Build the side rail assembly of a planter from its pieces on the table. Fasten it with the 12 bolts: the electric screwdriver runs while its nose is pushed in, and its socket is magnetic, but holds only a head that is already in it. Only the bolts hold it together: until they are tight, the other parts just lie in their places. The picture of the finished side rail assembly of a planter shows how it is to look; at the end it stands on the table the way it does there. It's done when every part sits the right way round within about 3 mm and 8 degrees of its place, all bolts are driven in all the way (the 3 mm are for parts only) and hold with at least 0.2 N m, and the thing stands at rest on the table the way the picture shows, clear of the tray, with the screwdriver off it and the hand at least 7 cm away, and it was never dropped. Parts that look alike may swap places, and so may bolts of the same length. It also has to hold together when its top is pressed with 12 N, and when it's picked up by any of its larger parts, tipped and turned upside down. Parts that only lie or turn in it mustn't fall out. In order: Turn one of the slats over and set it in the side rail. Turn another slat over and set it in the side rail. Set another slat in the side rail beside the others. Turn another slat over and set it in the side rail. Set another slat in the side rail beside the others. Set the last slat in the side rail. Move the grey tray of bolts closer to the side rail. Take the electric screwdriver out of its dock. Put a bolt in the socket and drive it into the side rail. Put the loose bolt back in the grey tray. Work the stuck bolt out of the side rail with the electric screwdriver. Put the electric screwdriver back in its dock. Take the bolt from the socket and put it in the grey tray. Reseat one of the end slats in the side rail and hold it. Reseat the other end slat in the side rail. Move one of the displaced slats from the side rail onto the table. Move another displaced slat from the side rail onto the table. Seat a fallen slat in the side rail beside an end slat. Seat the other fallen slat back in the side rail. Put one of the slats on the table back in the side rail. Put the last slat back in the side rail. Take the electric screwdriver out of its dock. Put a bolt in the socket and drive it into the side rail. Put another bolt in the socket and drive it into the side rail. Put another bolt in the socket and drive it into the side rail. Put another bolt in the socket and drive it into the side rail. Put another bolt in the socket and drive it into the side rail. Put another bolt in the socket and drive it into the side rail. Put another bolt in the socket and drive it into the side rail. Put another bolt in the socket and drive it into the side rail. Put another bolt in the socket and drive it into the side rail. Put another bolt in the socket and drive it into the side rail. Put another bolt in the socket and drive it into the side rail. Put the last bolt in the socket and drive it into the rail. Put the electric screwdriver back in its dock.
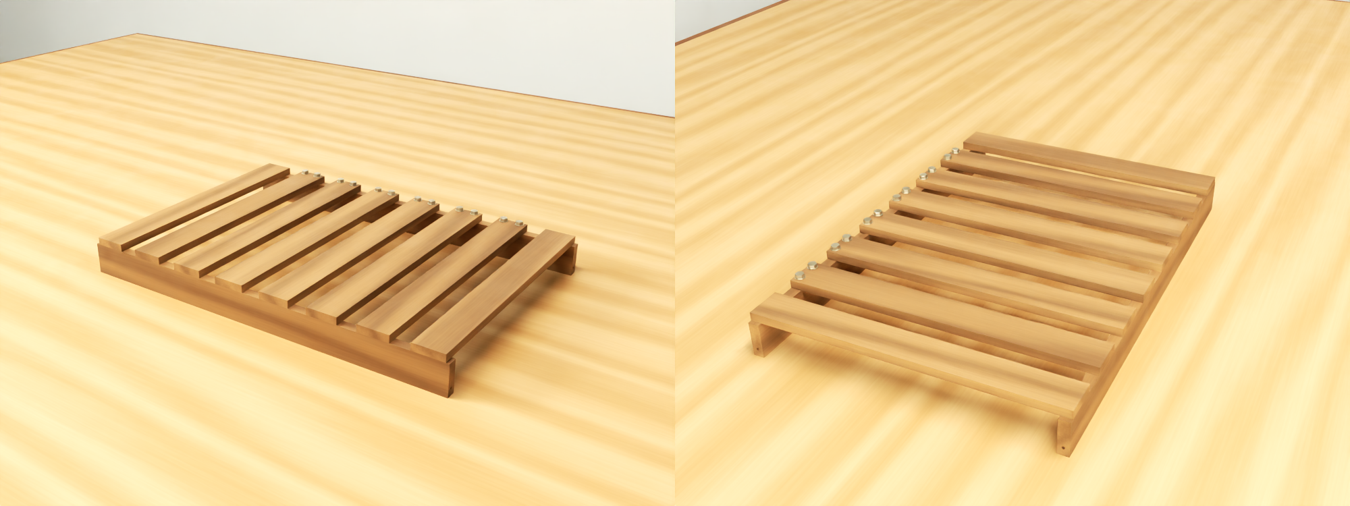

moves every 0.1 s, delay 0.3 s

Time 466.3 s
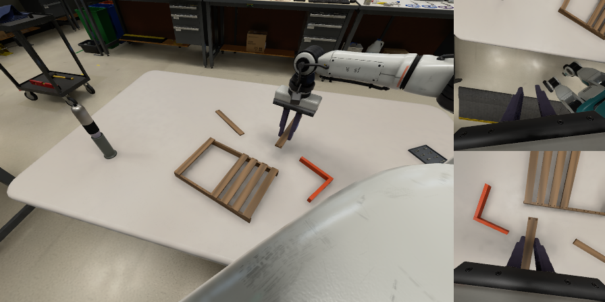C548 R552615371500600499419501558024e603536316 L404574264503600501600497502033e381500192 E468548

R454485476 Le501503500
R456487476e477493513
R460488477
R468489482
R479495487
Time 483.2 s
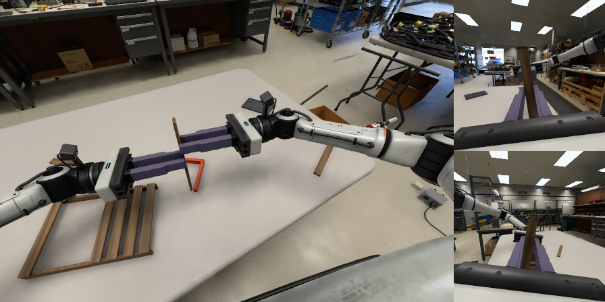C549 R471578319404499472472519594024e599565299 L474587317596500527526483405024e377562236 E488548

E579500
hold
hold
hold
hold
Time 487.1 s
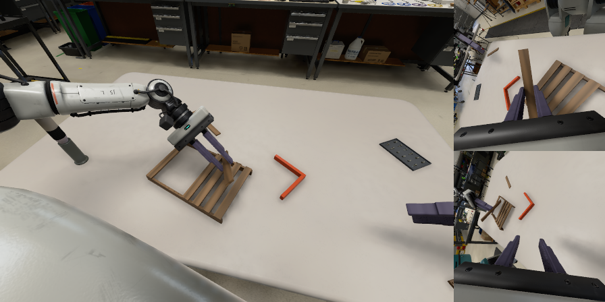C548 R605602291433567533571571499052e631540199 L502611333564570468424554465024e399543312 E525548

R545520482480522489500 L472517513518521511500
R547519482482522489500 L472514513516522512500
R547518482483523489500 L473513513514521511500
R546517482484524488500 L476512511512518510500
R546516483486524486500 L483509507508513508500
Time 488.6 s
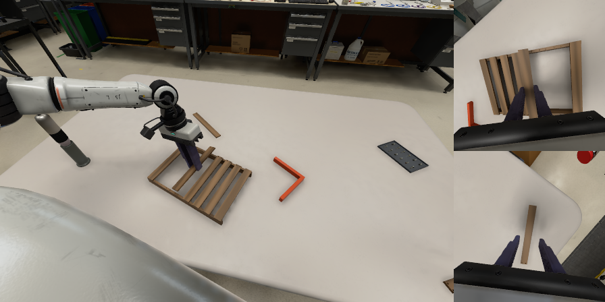C548 R668627267501600501521501402052e633537206 L476627346518598489416521551024e402540314 E525548

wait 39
L500502500
L499506500
L498511501
L498516501
L498517501
L498514501
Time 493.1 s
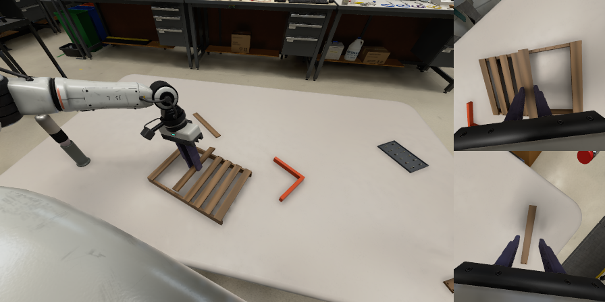C548 R668627267501600501522501402052e633537206 L476629346518598489416521551024e403540314 E525548

L498510500
L499505500
L500504500
hold
hold
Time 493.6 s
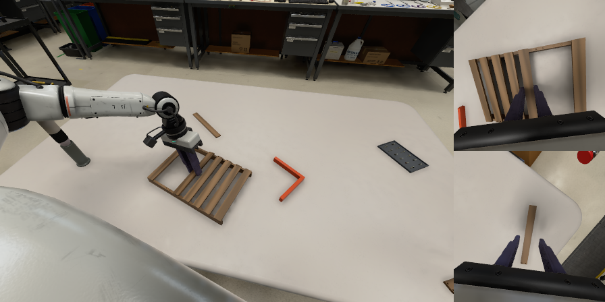C548 R668627267501600501522501402052e633537206 L475636346518598489416521551024e403543315 E525548

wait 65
E494500
E474500
E443500
E410500
E382500
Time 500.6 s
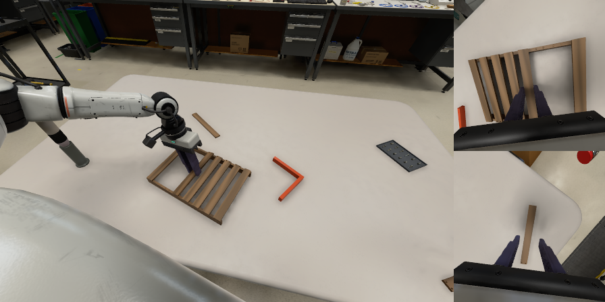C548 R665627268501600501521501402052e629537208 L472636349518598489417521551024e400543317 E524548

E367500
E364500
E376500
E401500
E436500
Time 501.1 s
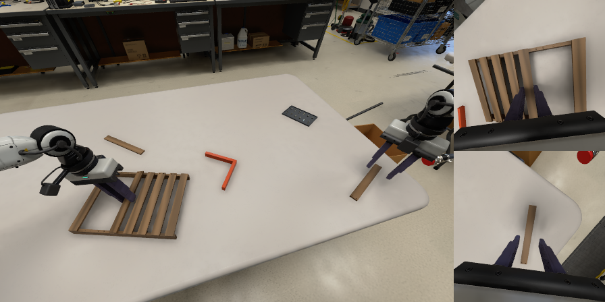C549 R628628341500600501566501425052e626539271 L421637318521598499402521504024e373545256 E493548

hold
hold
hold
hold
hold
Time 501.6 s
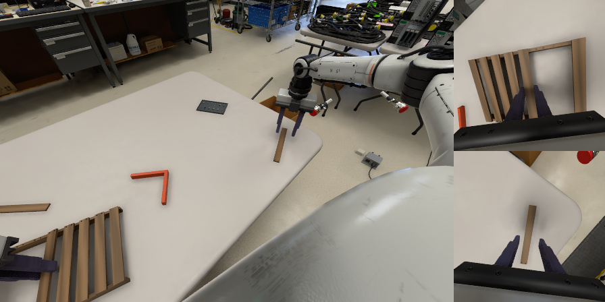C548 R560628388500600501593501464052e591538325 L387637271519598509412521458024e374544194 E468548

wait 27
L500502500
L500501500500500500515
L500501500500500500509
hold
hold
hold
hold
R500500500500500500496 L500499500
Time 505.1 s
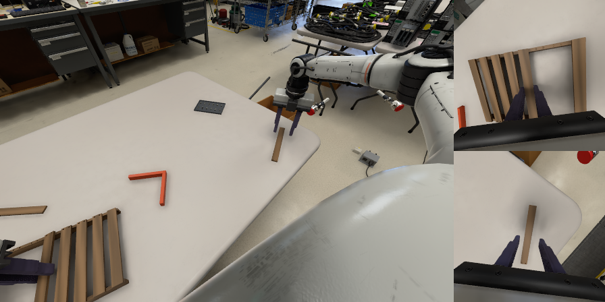C548 R558628389500600501594501465052e590538326 L387637270519598510412521457034e374544192 E468548

R499505500 L500496499
R499511499 L500492499
R498520497500500499506 L499483500
R497526496 L499475500
R498526497 L500475501
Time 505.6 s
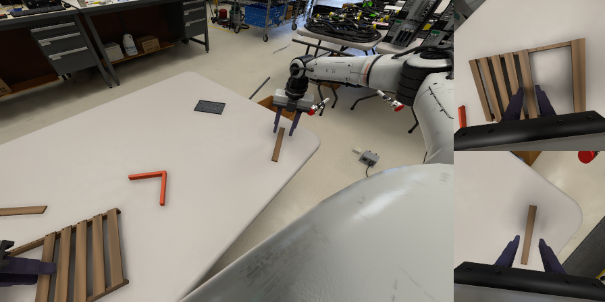C548 R558629389500600501594501465052e590538327 L387636270519598510412521457033e374544192 E468548

R499521498 L501481501
R499514499 L500490501
R499508499 L500497500
hold
hold
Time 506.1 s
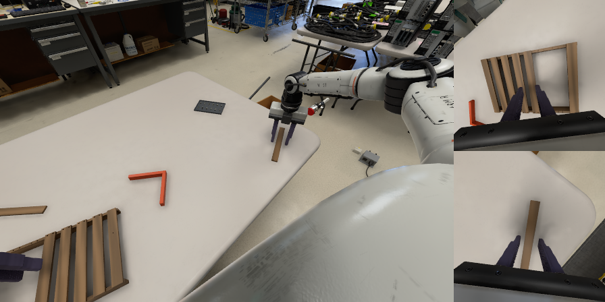C548 R557641387501600501594500465048e587543328 L386625270519598510412521457033e374540190 E468548

R500500500500500500460
R500500500500500500460
R500500500500500500460
R500500500500500500460
R501500500500500500476
hold
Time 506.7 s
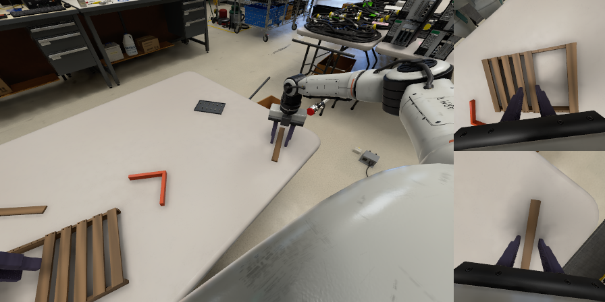C548 R556643387501600501594500465044e586544328 L386625270519598510412521457033e374540190 E468548

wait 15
L500499500
R500495500 L502493499499498500500
R499488500 L505485497498497501500
R499477500 L509473495497495503500
R499470498500498500500 L512462493496492504500
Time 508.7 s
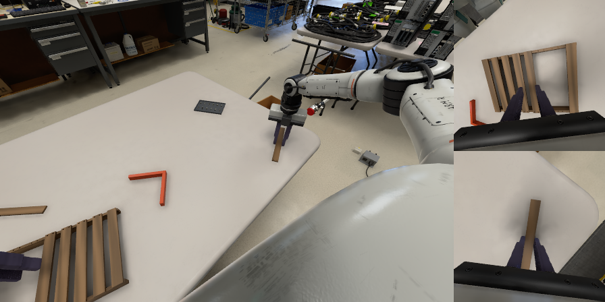C548 R557642387501600501594500465024e587544328 L387624270519598509412521457033e374540190 E468548

R498471495499491500500 L514455493496490505500e500482498
R498476491499484499500 L516452492495489505500
R495485486498477499500 L516450492495489505500
R494493482498471499500 L516450491496490505500
R493495481497468499500 L516452493496490505500e502480509
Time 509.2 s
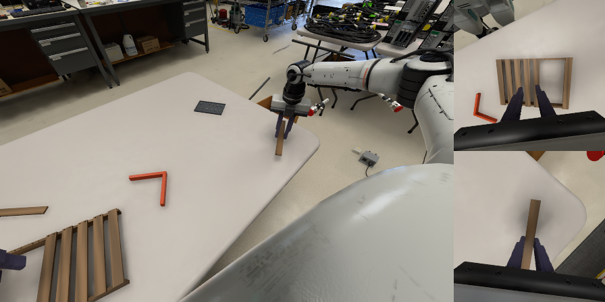C548 R556630386501600501597500475024e591540326 L394606266511599506419512443033e376536187 E468548

R494496481497467499500e507501496 L516457495496491504500
R494496481497467499500 L511468497497494503500
R494496480497467500500 L506480498498496502500
R493497479496467500500 L503492498
R493496480496467500500
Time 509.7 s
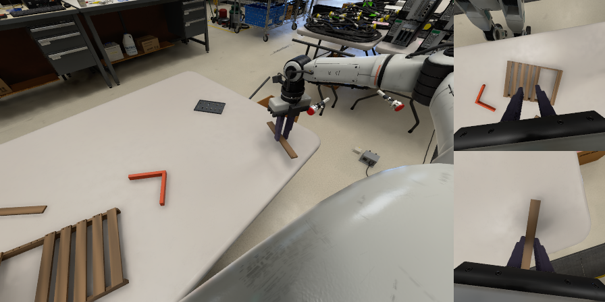C548 R553625377503600498595498531024e595537323 L401579263500600500430501429033e375524191 E468548

R493496481496467500500
R493496481496467501500
R493497481495467501500
R493497481495467500500e500496500
R493497480495467501500 Le500502500
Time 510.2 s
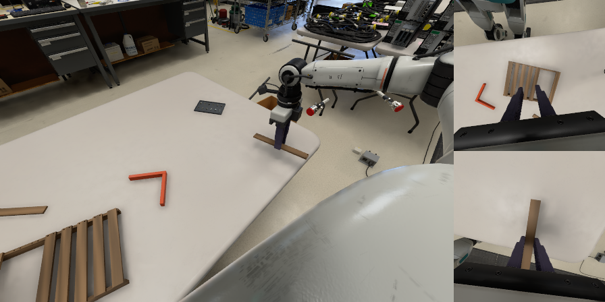C548 R550623366505600494558501582024e598536322 L402577262499600499431499427033e375521193 E468548

R493497481495467501500e501498499
R494498480495468501500
R494497480495468502500
R494498480494467502500
R494496482494468502500
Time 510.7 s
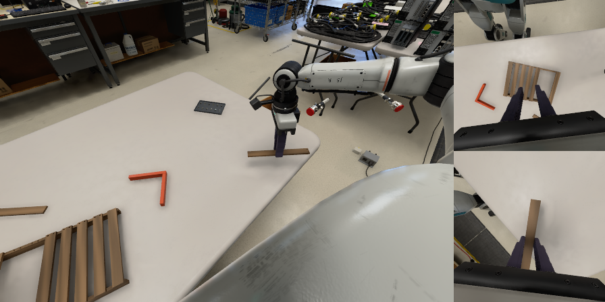C548 R547622357508599491504509599024e598536321 L402577262499600499431499427033e375522193 E468548

R494496483494470502500
R494497484495473502500
R496498488496480501500e497496502
R497499493497488501500 Le500504501
R498500497499495501500e499499501
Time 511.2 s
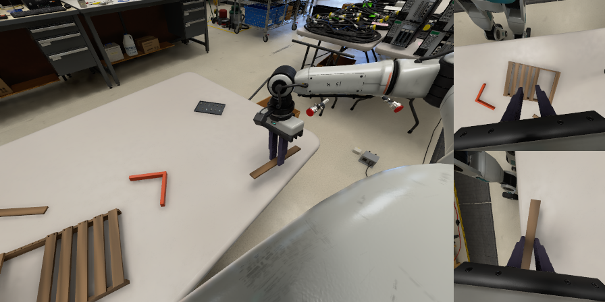C548 R544621347512598486442518579024e599537321 L403578261499600499432499427033e377522192 E468548

R500499499500499500500 L500500500
hold
hold
hold
hold
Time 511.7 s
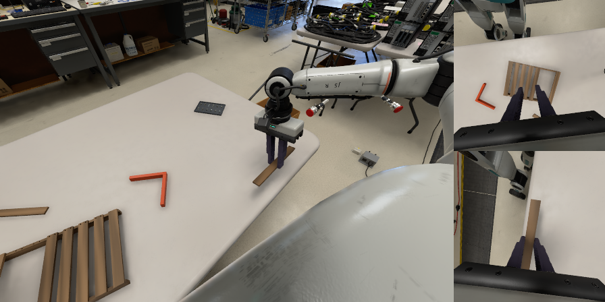C548 R542621344513598486430519568024e599536322 L403578261499600499432499427033e377523192 E468548

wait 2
B491500500
B477500500
B463500500
B457500501
B461500501
B475500500
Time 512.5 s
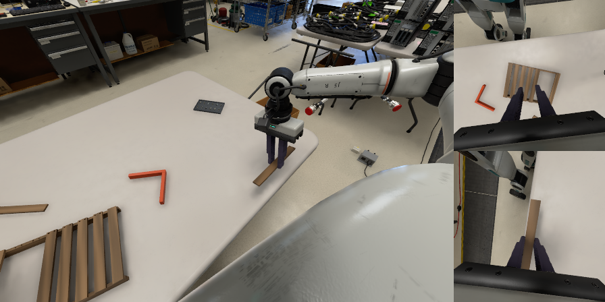C549 R538620342513598485430520569024e595535319 L398577260500600499431499427033e372521191 E468548

B492500501
R497502503499499500500 L498501501 B501500506
R493501503499498499500 L497501497500498500500 B503500514
R489500502500497499500 L496500490500497500500 B501500522
R486499502501497500500 L495500487500497500500 B500500530
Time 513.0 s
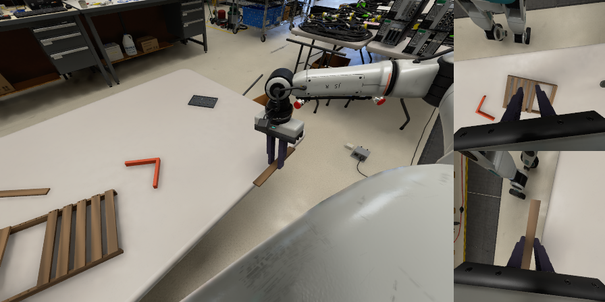C548 R541623346513598486430519569024e597539324 L401580264499600499431499427033e374525195 E468548

R484500503501497500500 L495500487500497500500 B499500538
R483500503500497500500 L495500487500497500500 B500500545
R484499503500497500500 L495500487500496499500 B500500552
R485499503501497501500 L495500488500496499500 B500500558
R487500502501497501500 L496500488500497500500 B499500563
